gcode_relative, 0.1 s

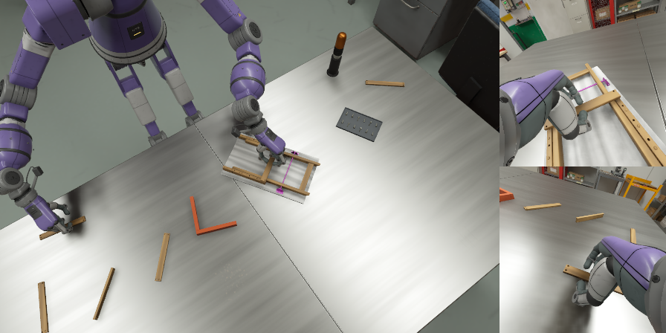R 397 -495 15, 4 34 -94, 99 -15 -1, 16, tips 17 25 107, 17 69 108, 6 44 74, -10 40 66. L 605 162 26, 20 -20 -96, -83 -55 -6, 6, tips 18 -32 106, 18 -61 107, 6 -45 63, -10 -43 56. Base. Camera 1043 -176 1100, -39 23 -89, 55 83 -3

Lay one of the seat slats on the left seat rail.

T1 G91 G1 X0.0 Y0.0 Z0.0 A0.0 B0.0 C0.0 S15.9
T2 G91 G1 X-0.4 Y0.2 Z-1.2 A0.0 B0.0 C0.0 S0.0
